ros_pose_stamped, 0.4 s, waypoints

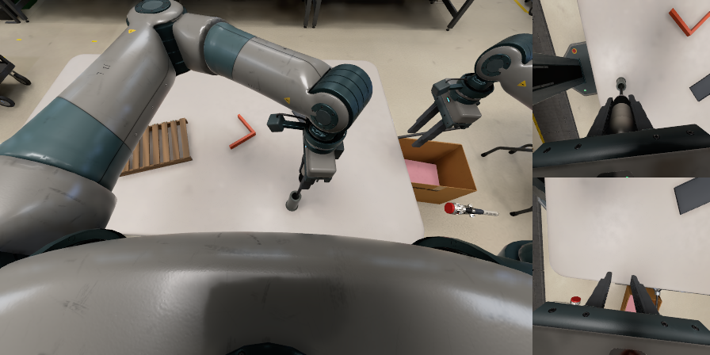R 509 -475 199, 0 1 -100, 100 -3 0, 44. L 329 -96 256, 0 0 -100, 100 -2 0, 36. Base. Camera 116 -2 714, 42 1 -91, 2 -100 0
right_pose: {position: {x: 0.5087, y: -0.4753, z: 0.1991}, orientation: {x: -0.718, y: -0.696, z: -0.002, w: 0.003}}
right_gripper: {position: 0.0439}
left_pose: {position: {x: 0.3292, y: -0.0961, z: 0.2560}, orientation: {x: 0.713, y: 0.701, z: 0.001, w: 0.003}}
left_gripper: {position: 0.0358}
base: {forward: 0.0000, left: 0.0000, turn_left: 0.000}

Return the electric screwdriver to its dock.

right_pose: {position: {x: 0.5088, y: -0.4751, z: 0.1992}, orientation: {x: -0.718, y: -0.696, z: -0.002, w: 0.003}}
left_pose: {position: {x: 0.3302, y: -0.0912, z: 0.1887}, orientation: {x: 0.713, y: 0.701, z: 0.001, w: 0.003}}
left_gripper: {position: 0.0004}
